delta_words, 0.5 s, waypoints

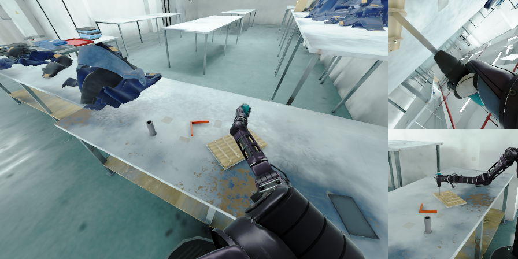R 309 456 609, 87 2 49, -49 7 87, 0, tips 14 38 101, 17 43 103, 4 39 101, -9 39 100, -23 51 91. Base. Head -34 44. Camera 631, 0 70 71, 100 0 0

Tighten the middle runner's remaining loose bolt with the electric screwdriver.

R down 4 tipaway 0t505520490i499481489m500500500l500500500 B500500500
